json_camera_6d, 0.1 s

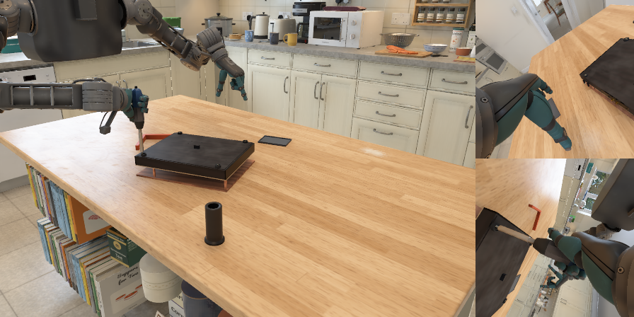R -248 -146 1176, 82 13 55, -49 -30 81, 0, tips 65 96 78, 21 32 75, 5 29 62, -11 30 63. L -22 -231 1434, 0 92 38, -85 -20 49, 72, tips 15 13 123, 15 -106 124, 6 -44 75, -10 -40 66. Base. Camera 521, -1 -92 -38
{"right": {"position": [-0.248, -0.146, 1.176], "rotation": [-0.277, 0.943, 0.184, -0.495, -0.304, 0.814], "gripper": 0.000, "thumb": [0.065, 0.096, 0.078], "index": [0.021, 0.032, 0.075], "middle": [0.005, 0.029, 0.062], "ring": [-0.011, 0.030, 0.063]}, "left": {"position": [-0.022, -0.231, 1.434], "rotation": [-0.525, 0.326, -0.786, -0.851, -0.197, 0.486], "gripper": 0.072, "thumb": [0.015, 0.013, 0.123], "index": [0.015, -0.106, 0.124], "middle": [0.006, -0.044, 0.075], "ring": [-0.010, -0.040, 0.066]}, "base": [0.000, 0.000, 0.000]}

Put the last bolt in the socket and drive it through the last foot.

{"right": {"position": [-0.249, -0.148, 1.176], "rotation": [-0.274, 0.944, 0.185, -0.495, -0.303, 0.814], "gripper": 0.000, "thumb": [0.065, 0.096, 0.080], "index": [0.021, 0.032, 0.070], "middle": [0.005, 0.032, 0.058], "ring": [-0.011, 0.033, 0.060]}, "left": {"position": [-0.022, -0.231, 1.434], "rotation": [-0.524, 0.326, -0.786, -0.851, -0.197, 0.486], "gripper": 0.072, "thumb": [0.015, 0.013, 0.123], "index": [0.015, -0.106, 0.124], "middle": [0.006, -0.044, 0.075], "ring": [-0.010, -0.040, 0.066]}, "base": [0.000, 0.000, 0.000]}
